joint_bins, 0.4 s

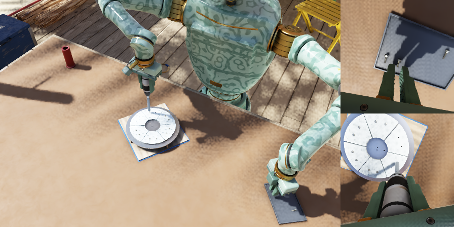R joints 133 40 -110 113 139 -97 97, 477 -164 184, 0 0 -100, 1 -100 0, 33. L joints 116 58 -121 87 -105 81 136, 555 402 30, 0 0 -100, 72 70 0, 10. Torso joints 199. Base. Camera 1157 340 976, -57 -34 -75, -51 86 0

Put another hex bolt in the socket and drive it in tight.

128 128 128 128 128 128 128 52 122 128 129 128 126 121 134 23 128 128 128 128
